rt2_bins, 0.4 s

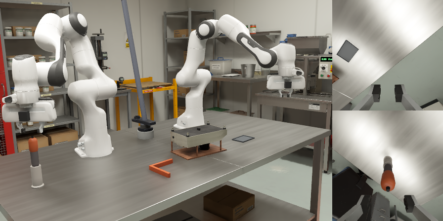R 258 -745 995, 0 0 -100, 71 71 0, 55. L 599 535 1010, 0 0 -100, 71 71 0, 24. Camera 1541 -1150 1297, -75 64 -19, 65 76 -3

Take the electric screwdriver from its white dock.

0 128 128 98 129 128 128 82 128 128 128 128 128 128 180
